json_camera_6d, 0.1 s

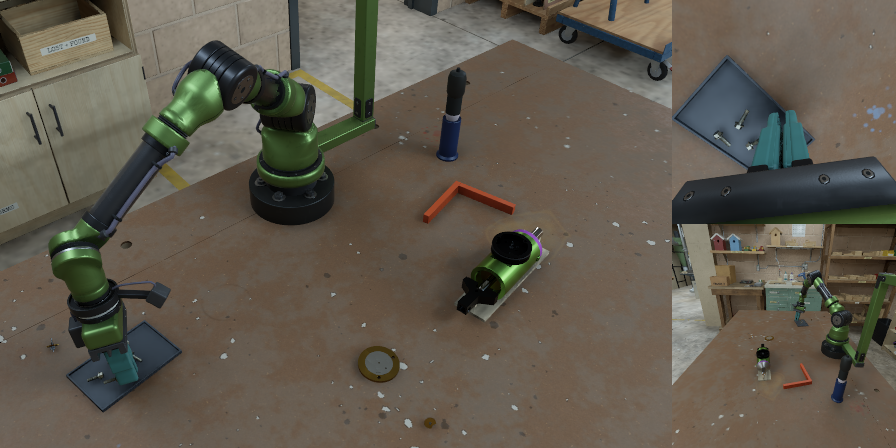R -313 220 1025, 14 82 55, 27 51 -82, 7. Camera 871, 0 -76 -65
{"arm": {"position": [-0.313, 0.220, 1.025], "rotation": [0.954, -0.261, 0.148, 0.266, 0.507, -0.820], "gripper": 0.007}}

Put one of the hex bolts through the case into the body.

{"arm": {"position": [-0.292, 0.194, 1.007], "rotation": [0.950, -0.286, 0.130, 0.266, 0.514, -0.815], "gripper": 0.000}}
